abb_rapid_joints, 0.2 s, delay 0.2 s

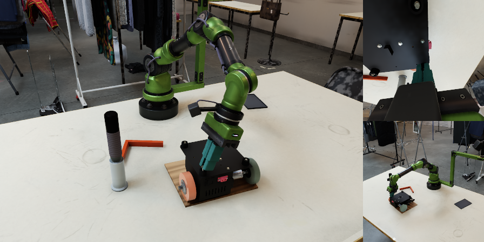R joints -19 51 -42 67 -144 -80 101, 536 -100 122, 0 -34 -94, 100 -3 1, 6. Camera 999 -427 557, -77 42 -49, 47 88 2
MoveAbsJ [-19.3,51.4,-42.1,66.6,-144.0,-80.4,100.9], vmax, fine, tool0;
g_MoveTo 6.0;

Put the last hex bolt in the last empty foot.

MoveAbsJ [-19.5,51.5,-42.1,66.6,-143.9,-80.3,101.0], vmax, fine, tool0;
g_MoveTo 0.0;
